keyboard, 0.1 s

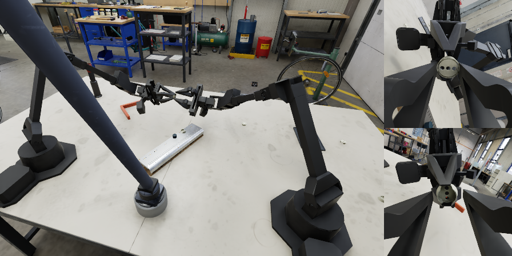R -64 415 783, -96 -1 28, 26 -46 85, 33. L -84 414 782, 96 3 -29, -11 -89 -44, 22. Camera 571, 0 60 80, 100 -1 0

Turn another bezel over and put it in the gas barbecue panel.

R> x2 L> x2
